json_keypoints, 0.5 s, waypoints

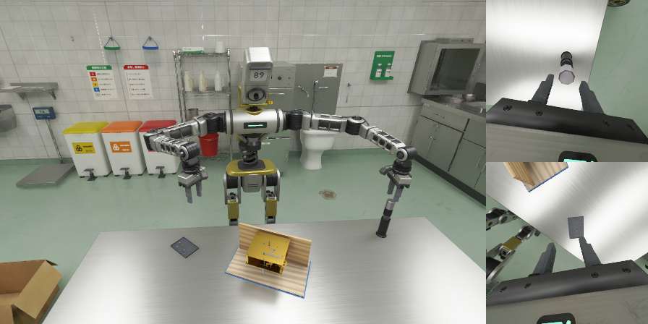R 430 -297 1050, 0 0 -100, 78 -63 0, 45. L 428 592 991, -1 0 -100, -98 17 1, 50. Base. Camera 1336 -185 1650, -89 9 -44, 10 99 0
{"right": {"points": [429.3, -297.6, 1170.0, 404.2, -276.6, 1050.0, 455.0, -317.9, 1050.0]}, "left": {"points": [428.8, 592.5, 1111.4, 393.5, 598.0, 991.6, 462.4, 585.8, 991.2]}, "base": [0.0, 0.0, 0.000]}

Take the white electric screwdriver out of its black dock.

{"right": {"points": [429.2, -297.8, 1170.0, 404.1, -276.7, 1050.0, 454.9, -318.0, 1050.0]}, "left": {"points": [429.3, 592.9, 1106.5, 394.3, 598.6, 986.7, 463.2, 586.3, 986.4]}, "base": [0.0, -0.1, 0.000]}
